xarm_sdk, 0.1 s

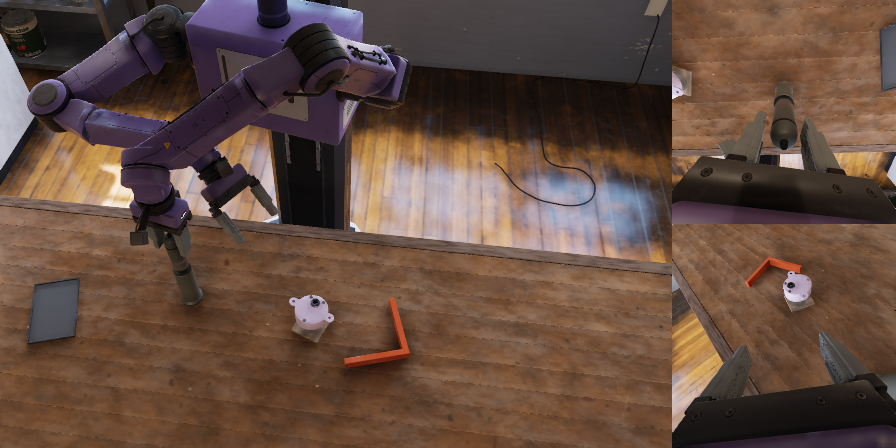R 359 63 898, 28 71 -64, 93 -37 0, 88. L 497 -46 958, 0 0 -100, -2 -100 0, 46. Base. Camera 1067 488 1923, -58 -20 -79, -33 95 0
right.set_servo_cartesian([359.0, 62.6, 898.3, -179.8, -50.1, 68.2])
right.set_gripper_position(794)
left.set_servo_cartesian([496.7, -45.7, 958.1, -179.9, 0.1, -1.0])
left.set_gripper_position(413)
base.move(0.0, 0.0, 0.0)

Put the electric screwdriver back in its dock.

right.set_servo_cartesian([358.9, 62.5, 898.4, -179.8, -50.1, 68.2])
left.set_servo_cartesian([496.9, -45.6, 1004.0, -179.8, 0.2, -1.0])
